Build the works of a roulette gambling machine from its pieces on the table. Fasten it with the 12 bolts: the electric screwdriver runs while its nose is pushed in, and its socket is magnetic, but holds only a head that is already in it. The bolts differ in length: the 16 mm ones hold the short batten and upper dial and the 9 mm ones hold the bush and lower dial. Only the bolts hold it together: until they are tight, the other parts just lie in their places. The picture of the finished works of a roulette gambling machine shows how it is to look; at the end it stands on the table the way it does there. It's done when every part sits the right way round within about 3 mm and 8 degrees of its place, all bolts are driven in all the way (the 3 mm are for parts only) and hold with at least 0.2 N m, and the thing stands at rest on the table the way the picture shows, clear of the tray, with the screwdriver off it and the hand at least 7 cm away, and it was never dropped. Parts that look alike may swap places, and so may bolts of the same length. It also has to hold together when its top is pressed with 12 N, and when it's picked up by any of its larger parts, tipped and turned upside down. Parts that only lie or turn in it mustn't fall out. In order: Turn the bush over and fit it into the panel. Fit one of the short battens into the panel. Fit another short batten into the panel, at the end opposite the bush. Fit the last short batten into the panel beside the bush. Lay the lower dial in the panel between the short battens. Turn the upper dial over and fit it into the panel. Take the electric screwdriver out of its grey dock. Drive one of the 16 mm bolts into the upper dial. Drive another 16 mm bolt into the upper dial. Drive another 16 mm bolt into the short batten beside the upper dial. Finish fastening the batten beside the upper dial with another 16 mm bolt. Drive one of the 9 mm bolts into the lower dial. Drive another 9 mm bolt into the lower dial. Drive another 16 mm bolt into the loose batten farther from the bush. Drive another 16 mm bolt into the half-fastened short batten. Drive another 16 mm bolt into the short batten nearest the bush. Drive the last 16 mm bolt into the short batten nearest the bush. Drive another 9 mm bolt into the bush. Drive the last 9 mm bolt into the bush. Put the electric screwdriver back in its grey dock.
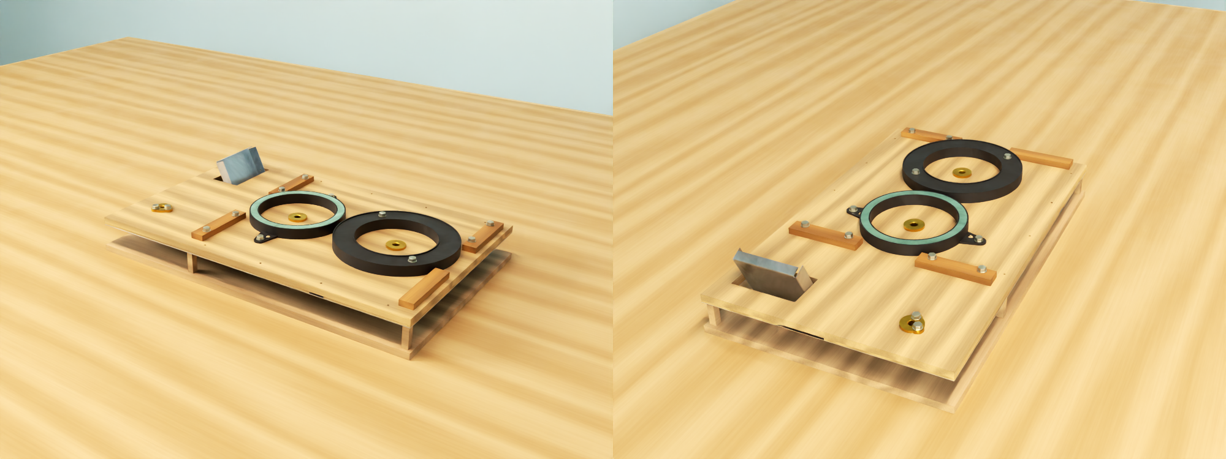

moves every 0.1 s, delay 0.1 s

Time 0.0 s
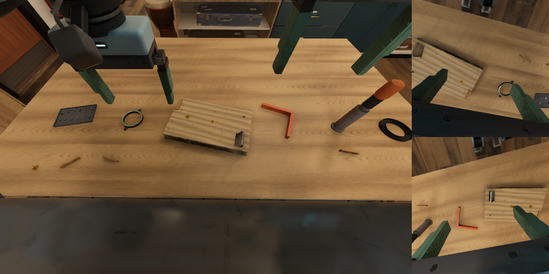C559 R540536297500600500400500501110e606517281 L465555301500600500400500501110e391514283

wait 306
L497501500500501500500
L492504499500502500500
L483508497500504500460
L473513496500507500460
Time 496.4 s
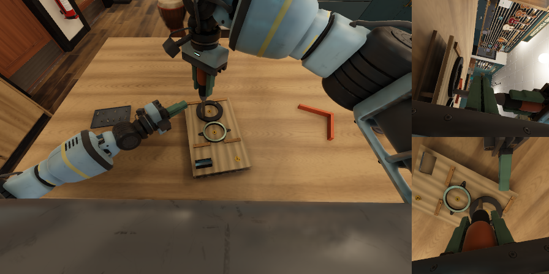C559 R498575334496600495425500566037e566534298 L482594339579500561500400500002e382585255

R502508500
hold
R503509500
hold
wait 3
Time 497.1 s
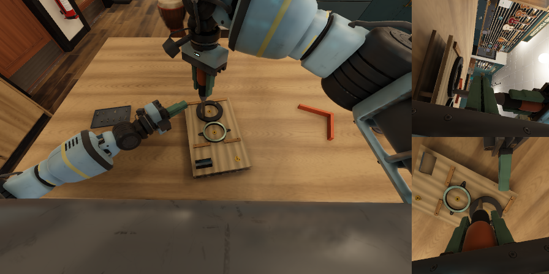C559 R498575334496600495425500566037e566534298 L483594339579500561500400500002e382585255

hold
hold
hold
hold
hold
R503509500
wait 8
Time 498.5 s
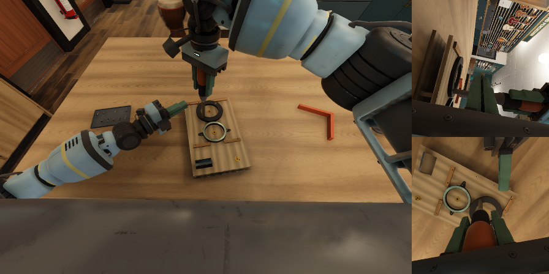C559 R498575334496600495425500566037e566534298 L483594339579500561500400500002e382585255

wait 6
R503507500
R503505500
R503502500
R503500500
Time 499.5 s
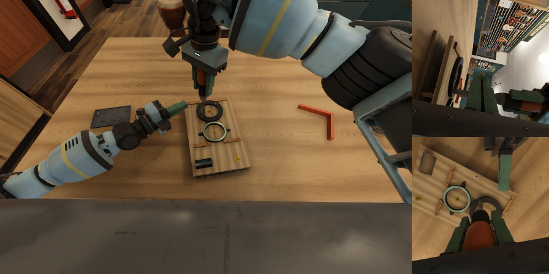C559 R498574334496600495425500566037e566534298 L483594339579500561500400500002e382585255

hold
hold
hold
hold
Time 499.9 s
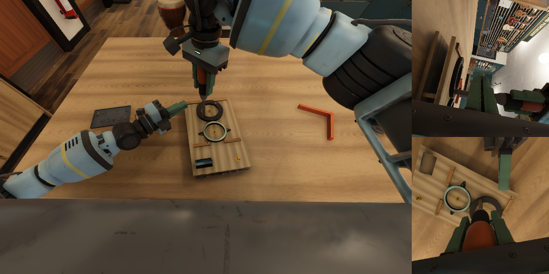C559 R498574334495600494425500566037e566533298 L482594339579500561500400500002e381585255

hold
hold
hold
hold
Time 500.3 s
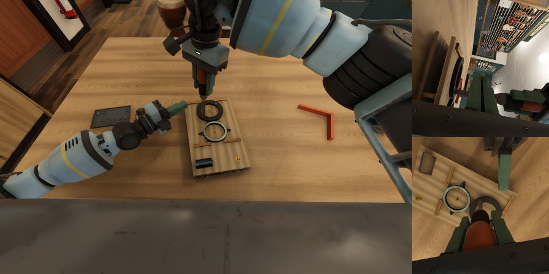C559 R498574334495600495425500566037e566533298 L483594339579500561500400500002e381585255

R502505499
hold
R501506500
hold
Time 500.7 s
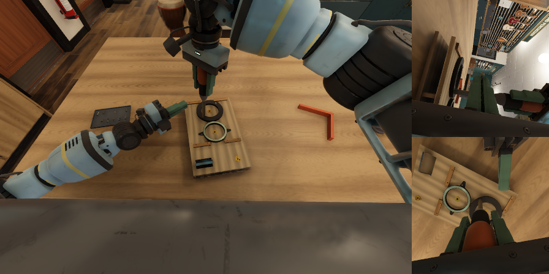C559 R498574334495600495425500566037e566534298 L483594339579500561500400500002e381585255

hold
R502506499
R502507500
hold
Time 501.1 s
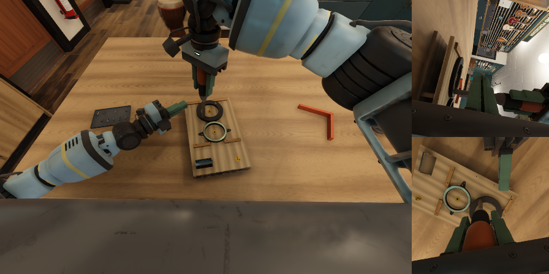C559 R498575334496600495425500566037e566534298 L482594339579500561500400500002e382585255

hold
R502507500
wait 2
R503507500
hold
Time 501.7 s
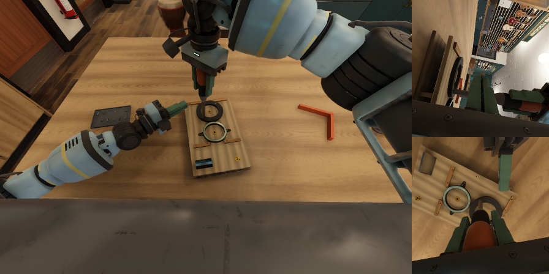C559 R498575334496600495425500566037e566534298 L483594339579500561500400500002e382585255

hold
hold
R503508500
hold
hold
R503507500
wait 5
Re509511500
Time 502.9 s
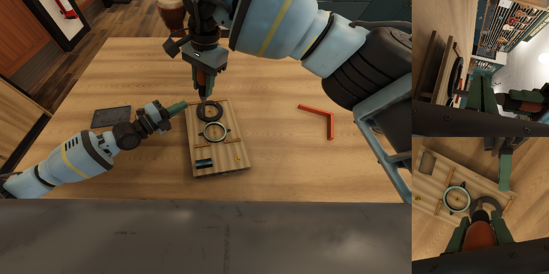C559 R498575334496600495425500566037e566534298 L482594339579500561500400500002e382585255

hold
hold
hold
hold
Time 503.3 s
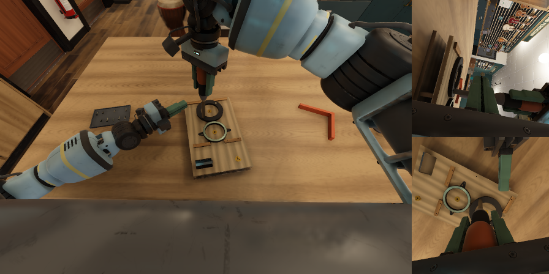C559 R499577336496600495425500566037e568538301 L484596342579500561500400500002e384589257

hold
hold
hold
hold
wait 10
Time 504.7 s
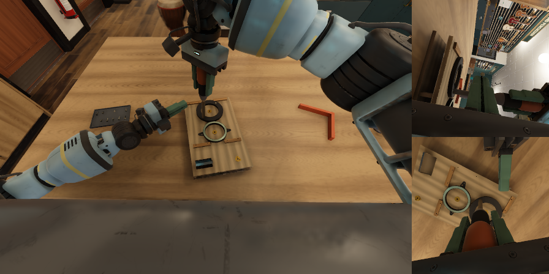C559 R499577336496600495425500566037e568538301 L484596342579500561500400500002e384589257

hold
hold
hold
hold
hold
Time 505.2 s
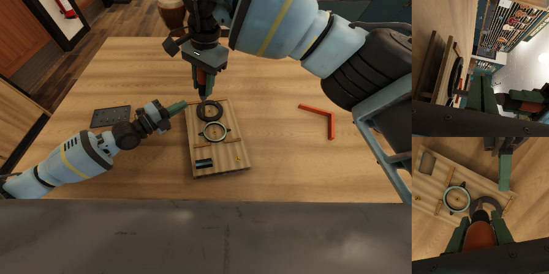C559 R499577336496600495425500566037e568538301 L484596342579500561500400500002e384589257

hold
hold
R503508500
hold
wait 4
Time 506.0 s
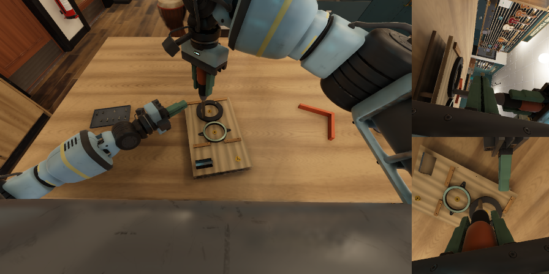C559 R499577337496600495425500566037e568538301 L484596342579500561500400500002e384589257

hold
hold
hold
hold
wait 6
